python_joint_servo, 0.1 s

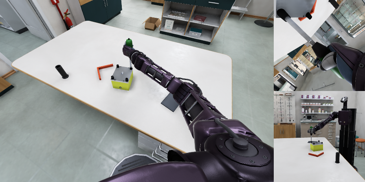R joints 49 29 -49 73 -14 -24 -28, 733 -185 997, 88 -48 -4, 48 87 -11, 0, tips 11 38 99, 17 34 102, 5 27 99, -10 38 102, -25 41 90. Torso joints 685. Base. Head -18 54. Camera 120 -25 1396, 56 -18 -81, -31 -95 0
arm.servo_j([0.863, 0.504, -0.864, 1.272, -0.249, -0.415, -0.486])
arm.gripper.move(0.000)
arm.move_thumb(0.011, 0.038, 0.099)
arm.move_index(0.017, 0.034, 0.102)
arm.move_middle(0.005, 0.027, 0.099)
arm.move_ring(-0.010, 0.038, 0.102)
arm.move_little(-0.025, 0.041, 0.090)
torso.move(0.685)
base.move(0.000, 0.000, 0.000)
head.move(-0.316, 0.941)

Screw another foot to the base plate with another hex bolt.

arm.servo_j([0.856, 0.499, -0.857, 1.266, -0.261, -0.409, -0.482])
arm.move_thumb(0.020, 0.061, 0.086)
arm.move_index(0.014, 0.010, 0.083)
arm.move_middle(0.005, 0.026, 0.097)
arm.move_ring(-0.010, 0.039, 0.102)
arm.move_little(-0.025, 0.038, 0.090)
